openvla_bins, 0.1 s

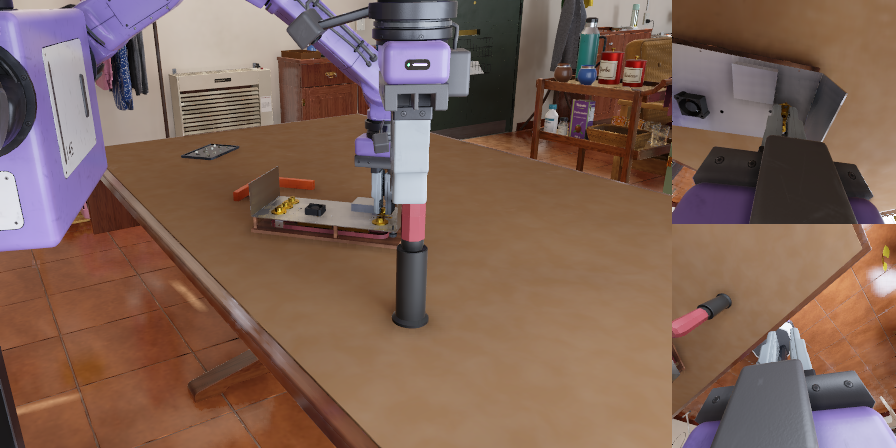R 63 -35 529, 2 93 35, -2 35 -93, 19. L 85 -32 1060, 2 94 34, 94 10 -32, 10. Base. Camera 1155, -2 -94 -35

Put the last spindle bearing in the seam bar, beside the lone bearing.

128 128 128 128 128 128 51 128 129 128 128 128 128 0 128 128 128
